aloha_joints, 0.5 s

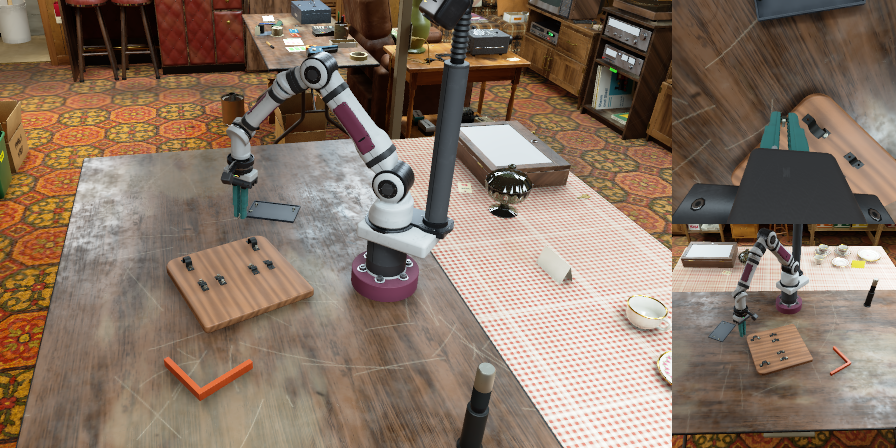R joints 82 34 104 -13 44 79, 53 -419 91, -1 -8 -100, -15 99 -8, 8. Camera 1142 506 932, -74 -42 -52, -51 86 3
[1.437, 0.598, 1.808, -0.223, 0.767, 1.374, 0.10]

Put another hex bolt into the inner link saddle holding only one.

[1.166, 0.531, 1.932, -0.178, 0.708, 1.701, 0.00]
